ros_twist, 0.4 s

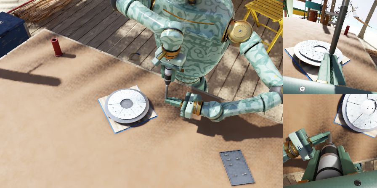R 472 64 264, 0 1 -100, 1 -100 -1, 33. L 470 74 117, 15 -99 -8, -99 -15 1, 2. Base. Camera 1157 340 976, -57 -34 -75, -51 86 0

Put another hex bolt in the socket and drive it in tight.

right_twist: {linear: {x: 0.000, y: 0.000, z: -0.009}, angular: {x: 0.00, y: 0.00, z: 0.00}}
right_gripper: {position: 0.023}
left_twist: {linear: {x: 0.000, y: 0.000, z: 0.000}, angular: {x: -0.01, y: 0.00, z: 0.00}}
left_gripper: {position: 0.000}
cmd_vel: {linear: {x: 0.000, y: 0.000}, angular: {z: 0.000}}
